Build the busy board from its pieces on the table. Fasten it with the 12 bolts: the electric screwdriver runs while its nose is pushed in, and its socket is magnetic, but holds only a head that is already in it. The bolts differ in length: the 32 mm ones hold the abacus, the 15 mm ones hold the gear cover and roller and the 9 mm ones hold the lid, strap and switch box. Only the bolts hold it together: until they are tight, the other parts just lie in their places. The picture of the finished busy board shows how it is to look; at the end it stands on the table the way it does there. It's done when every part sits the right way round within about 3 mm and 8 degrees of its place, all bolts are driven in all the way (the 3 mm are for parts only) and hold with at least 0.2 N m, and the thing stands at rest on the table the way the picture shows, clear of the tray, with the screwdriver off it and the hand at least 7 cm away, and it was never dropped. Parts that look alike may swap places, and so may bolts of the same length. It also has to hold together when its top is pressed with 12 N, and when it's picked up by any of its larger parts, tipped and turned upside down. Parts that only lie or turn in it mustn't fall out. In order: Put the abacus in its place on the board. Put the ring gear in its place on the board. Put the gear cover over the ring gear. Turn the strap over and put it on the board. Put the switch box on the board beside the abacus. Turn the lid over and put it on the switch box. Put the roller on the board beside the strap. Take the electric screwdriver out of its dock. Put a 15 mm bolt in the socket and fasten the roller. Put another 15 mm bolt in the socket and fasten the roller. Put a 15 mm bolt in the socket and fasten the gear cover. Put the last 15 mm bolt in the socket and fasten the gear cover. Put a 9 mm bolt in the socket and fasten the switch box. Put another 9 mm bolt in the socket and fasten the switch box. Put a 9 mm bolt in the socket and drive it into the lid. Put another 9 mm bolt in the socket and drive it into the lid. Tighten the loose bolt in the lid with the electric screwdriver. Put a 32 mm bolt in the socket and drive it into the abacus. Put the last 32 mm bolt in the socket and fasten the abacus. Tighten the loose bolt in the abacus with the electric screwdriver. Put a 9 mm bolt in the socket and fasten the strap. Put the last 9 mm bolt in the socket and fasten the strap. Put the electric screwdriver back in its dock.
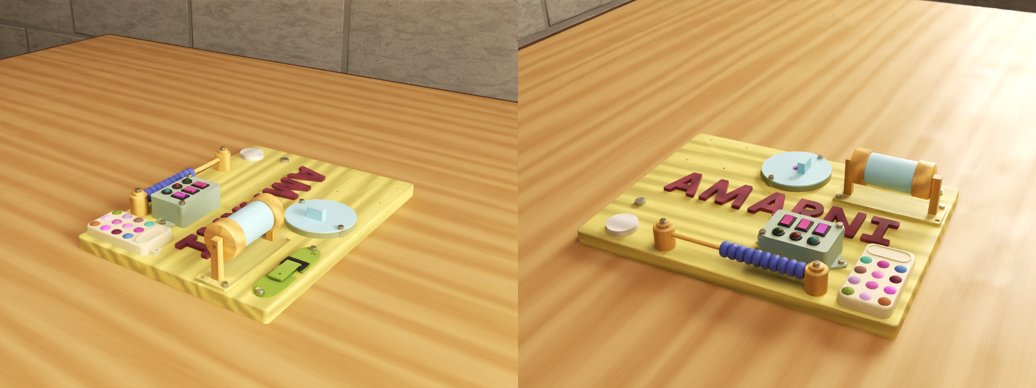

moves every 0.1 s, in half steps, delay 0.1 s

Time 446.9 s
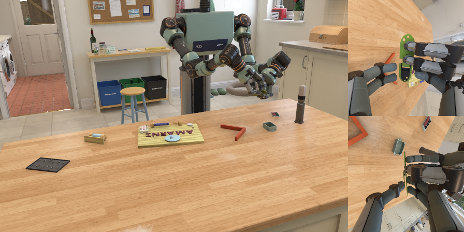C520 R598601597566575505561443556001t500490645i512508647m488508646e528585661 L594608604438558447434425495034t500526629i512475631m488475631e609601706

hold
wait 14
L503496505
L510488511
L516480517
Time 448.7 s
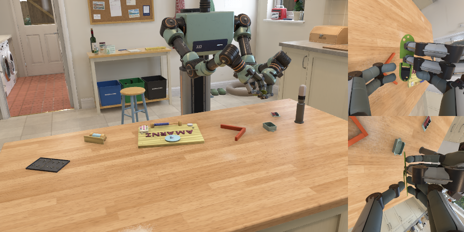C520 R598601597566575505561443556001t500490645i512508647m488508646e528585661 L595608605438558447433425495037t500528630i512474631m488474631e609601706

L523474523
R491500502497498503500 L524474525
R478508498492494508500 L520480520
R458516495484488512500 L513486514
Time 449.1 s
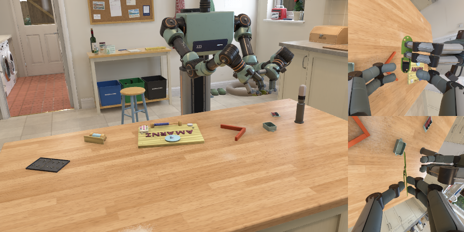C520 R596601597564576505561445557001t500490645i512508647m488508646e528585661 L600603609438558447434425495037t500528630i512474631m488474631e613602708

R436526491476482519500
R423532488473478524500
R418532489470476527500
R418532490468474529500
